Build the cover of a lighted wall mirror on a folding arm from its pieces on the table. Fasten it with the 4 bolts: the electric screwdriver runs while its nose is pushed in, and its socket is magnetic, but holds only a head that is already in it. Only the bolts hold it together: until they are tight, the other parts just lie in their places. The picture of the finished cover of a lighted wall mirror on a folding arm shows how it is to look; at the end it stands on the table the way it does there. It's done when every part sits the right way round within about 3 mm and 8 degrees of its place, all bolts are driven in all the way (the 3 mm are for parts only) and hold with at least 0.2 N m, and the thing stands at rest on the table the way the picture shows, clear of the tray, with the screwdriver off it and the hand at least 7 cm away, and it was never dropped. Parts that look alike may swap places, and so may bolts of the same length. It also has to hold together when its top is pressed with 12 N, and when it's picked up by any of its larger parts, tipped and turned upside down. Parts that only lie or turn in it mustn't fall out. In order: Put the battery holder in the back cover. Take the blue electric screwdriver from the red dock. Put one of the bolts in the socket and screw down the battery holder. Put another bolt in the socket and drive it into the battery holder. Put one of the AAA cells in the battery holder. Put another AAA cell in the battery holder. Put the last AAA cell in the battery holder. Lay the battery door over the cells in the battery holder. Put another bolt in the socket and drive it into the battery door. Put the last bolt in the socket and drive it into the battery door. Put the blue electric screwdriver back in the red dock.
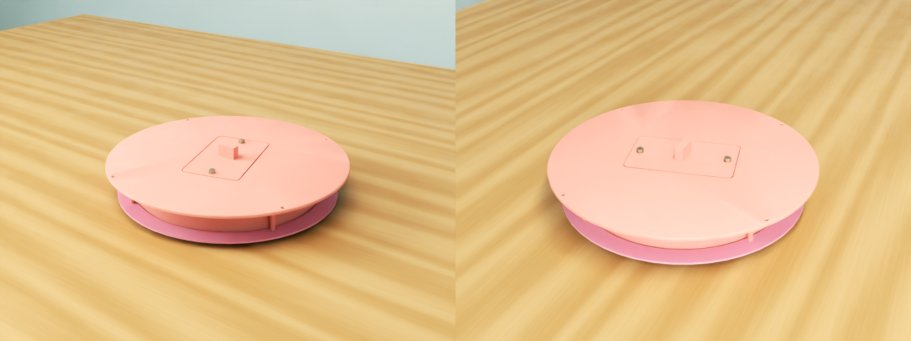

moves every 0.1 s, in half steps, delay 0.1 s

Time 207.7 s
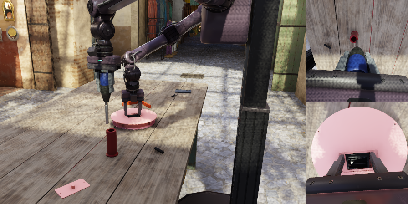C517 R473624581498600507598500522053e524525623 L455569492501600500406501534037e503479440

hold
R506496497490500497466
R510492485473500495500
R508490484464500492500
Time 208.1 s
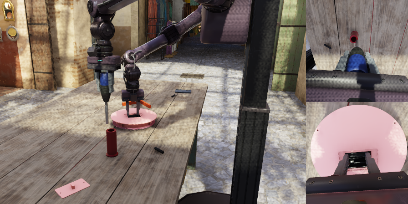C517 R473623580500600498598501522025e525525627 L455569491501600500406501534037e503479440

R506494492462500491500
R503502499465500493500
R502506501473500495500
R502506501481500497500
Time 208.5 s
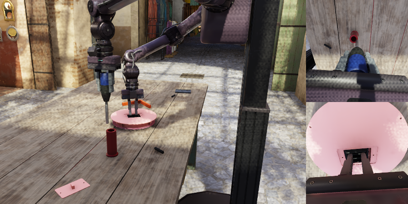C517 R474624578505596473598501522020e528527632 L455568492501600500406501534037e503479440

R504504502
R504502505
R503502506
R502502508
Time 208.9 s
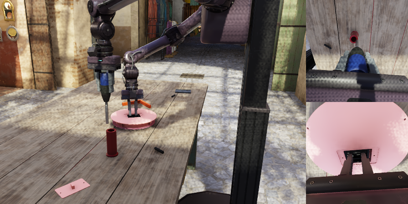C517 R474624578506595469598501522020e529527632 L456569491501600500406501534037e503479440

hold
R503500511
R502496513
R502486510511500501540
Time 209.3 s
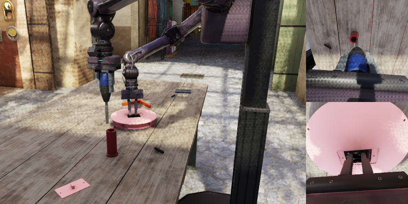C517 R474624580506595469598501521020e529527633 L455569492501600500406501534037e503479440

R503470499524500506540
R504462493534500509540
R506464494536500508540
R504474497528500506531
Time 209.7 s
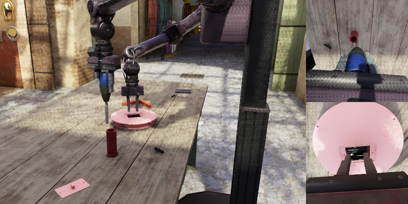C517 R474617579501600491598501522045e526524631 L455569492501600500406501534037e503479440

R502486501
hold
hold
hold
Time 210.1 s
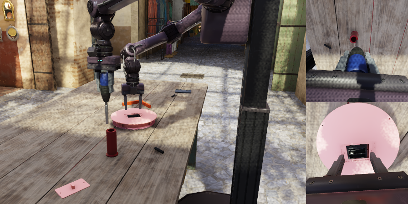C517 R474616579500600496598501522062e525523629 L455569492501600500406501534037e503478440

hold
hold
hold
hold
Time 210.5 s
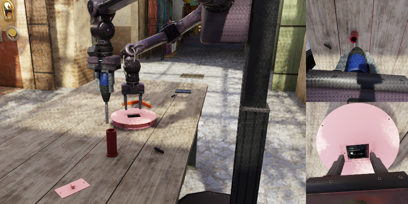C517 R474616579500600496598500522062e525523629 L455569492501600500406501534037e503479440

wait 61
R504498502
R508500511500498500500
R515500524500496500500
R526498545502490501500
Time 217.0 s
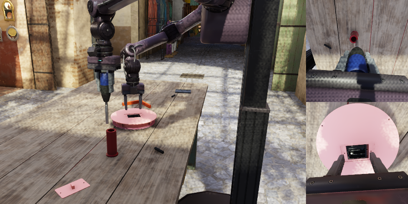C517 R474616580500600496597500523062e526523632 L455569492501600500406501534037e503479440

R536498565502486501500
R542498582500482500500
R546496593500480500500
R546498597500480500500
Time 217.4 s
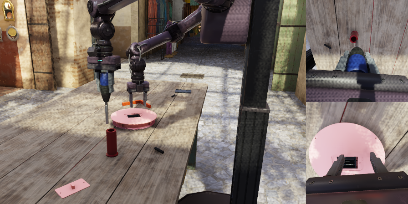C517 R482615595500600497594501534062e534522647 L455569492501600500406501534037e503479440

R547500598500478500500
R547502598500478500500
R547504598500480500500e551470557
R546506600502480501500
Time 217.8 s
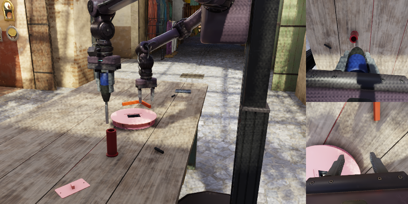C517 R492616616501600497587501549062e547516661 L455569492501600500406501534037e503478440

R544504601502478501500
R546504600500478500500
R547502598500480500500
R546500597500480500500
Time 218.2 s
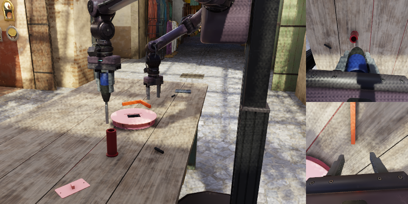C517 R502617638501600498578501562062e561510671 L455569492501600500406501534037e503478440

R544500596500478500500
R545502594502478501500
R546502593502480501500
R548500593499480502500
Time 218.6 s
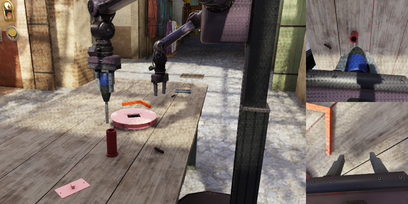C517 R512617659500600499567500574062e572503676 L455568492501600500406501534037e503478440

R550502593499478502500
R549504594502478501500
R545504594502480501500
R544506592500480500500
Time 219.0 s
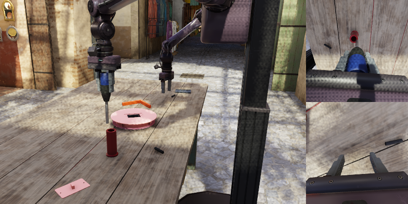C517 R522618680500600499554501584062e580499678 L456568492501600500406501534037e503478440

R544510587500480500500
R537514572502484501500
R526518557501488503500
R518518534502492501500
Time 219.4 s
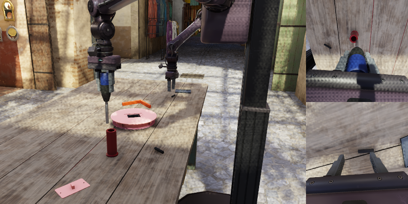C517 R531621697500600499543501591062e582499678 L456568492501600499406501534037e503478440

R511516517502496501500
R504510505500498500500
hold
R501498498
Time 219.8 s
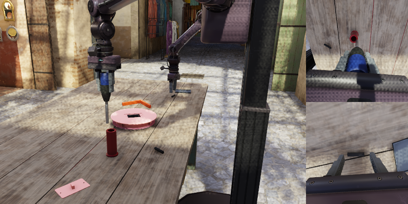C517 R533624701499600499540501592062e581501677 L456568492501600499406501534037e503478440

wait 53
R503498499500500500460
R503500499500500500460
R502502496500502500460
R502506496500504500500
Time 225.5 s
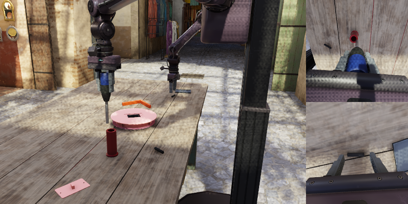C517 R533625701500600499540501592056e580501677 L456568492501600499406501534037e503478440

R502510496500506500460
R502512496500506500472
R504514497501506498500e483506498
R504514497
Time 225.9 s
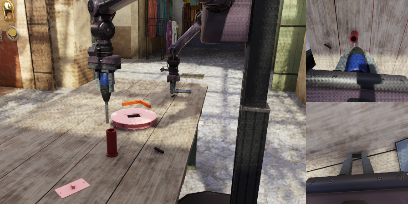C517 R533628701500600499544501590022e578502677 L456568492501600499406501534037e503479440

R499512497500504500500
R505512496
R506508497
R509504496
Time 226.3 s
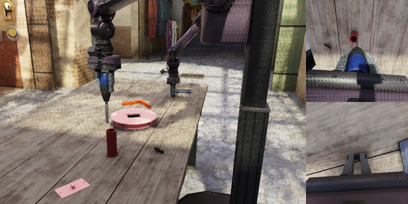C517 R533630700500600499546501589014e577504676 L456568492501600500406501534037e503479440

R515504492
R522504489
R523502487
R519502490
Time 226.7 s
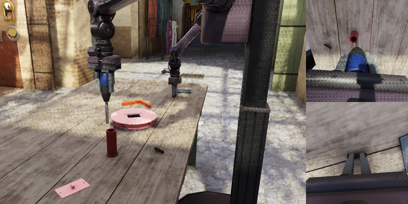C517 R536630698500600499546500589014e580502677 L456568492501600500406501534037e503479440

R514500494
R509494496
R504486497500500500540
R498478499500500500540
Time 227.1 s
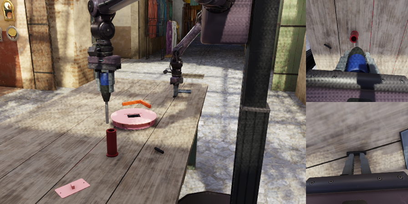C517 R538629698500600499546501589014e582501677 L455568492501600499406501534037e503479440

R497476501500500500540
R496478500502500501540
R497484501502500501535
R500490500
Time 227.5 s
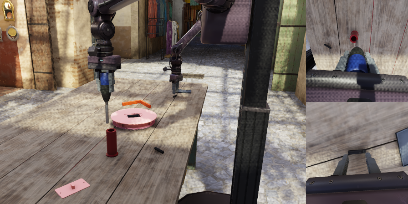C517 R537625698500600500546500589054e584499678 L456568492501600500406501534037e503479440

hold
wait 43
R503498499500500500460
R500500500500500500460
R500504500500500500460
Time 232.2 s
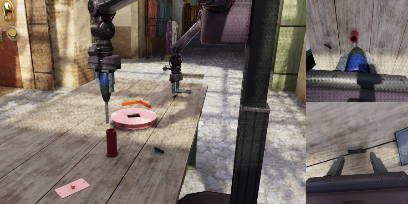C517 R537625698500600500546500589061e583499678 L456568492501600499406501534037e503479440

R498508499
R499510502500500500466
R499510502
R499512502
